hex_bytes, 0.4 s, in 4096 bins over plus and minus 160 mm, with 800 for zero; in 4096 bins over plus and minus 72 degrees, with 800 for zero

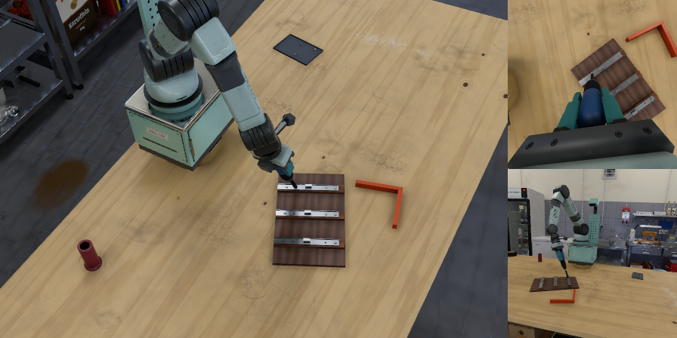R -7 1297 1085, 23 93 29, 86 -5 -52, 36. Camera 1465, -5 77 64, 100 6 0

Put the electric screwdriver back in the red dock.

8228027607F9827803B98
